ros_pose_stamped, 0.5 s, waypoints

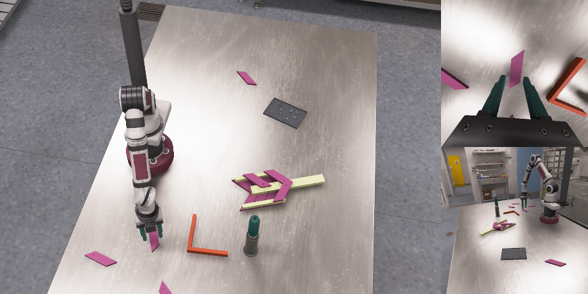R 103 -328 40, 0 0 -100, 91 41 0, 39. Camera 445 -1022 1514, -11 59 -80, 98 19 1
pose: {position: {x: 0.1030, y: -0.3281, z: 0.0396}, orientation: {x: 0.542, y: 0.840, z: 0.000, w: 0.000}}
gripper: {position: 0.0390}

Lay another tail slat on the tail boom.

pose: {position: {x: 0.1068, y: -0.3263, z: 0.0149}, orientation: {x: 0.542, y: 0.840, z: -0.001, w: 0.000}}
